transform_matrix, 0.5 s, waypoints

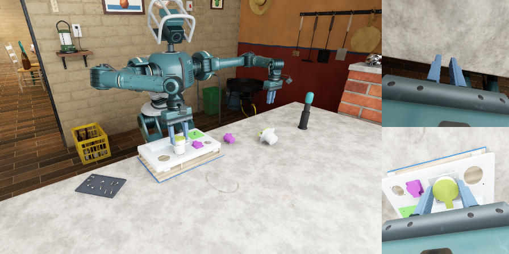R 525 -265 119, 14 -1 -99, -1 -100 0, 49. L 437 414 111, 1 -3 -100, -1 -100 3, 18. Base. Camera 1170 -657 530, -74 51 -43, 57 82 -1
right matrix: 0.990 -0.009 0.139 0.525 -0.009 -1.000 -0.006 -0.265 0.139 0.005 -0.990 0.119; gripper: 0.049
left matrix: 1.000 -0.006 0.005 0.437 -0.006 -1.000 -0.028 0.414 0.005 0.028 -1.000 0.111; gripper: 0.018
base: 0.000 0.000 0.000

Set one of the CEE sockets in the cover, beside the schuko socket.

right matrix: 0.997 -0.010 0.074 0.525 -0.009 -1.000 -0.006 -0.265 0.074 0.006 -0.997 0.112; gripper: 0.039
left matrix: 1.000 -0.004 0.007 0.437 -0.004 -1.000 -0.023 0.414 0.007 0.023 -1.000 0.110
